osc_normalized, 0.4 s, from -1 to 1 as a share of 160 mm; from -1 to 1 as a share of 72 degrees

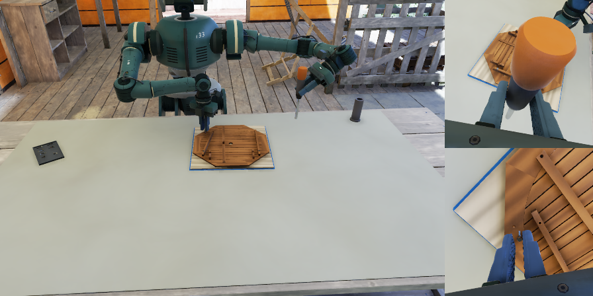R 324 66 47, 0 0 -100, 51 86 0, 12. L 406 442 247, 13 -79 -60, -99 -17 1, 29. Base. Camera 1610 95 793, -83 3 -55, 5 100 -1

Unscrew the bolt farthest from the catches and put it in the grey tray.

[0.001, -0.001, -0.002, 0.002, -0.002, -0.249, 1.00, 0.000, 0.000, 0.000, 0.000, 0.000, 0.000, 1.00, 0.000, 0.000, 0.000]
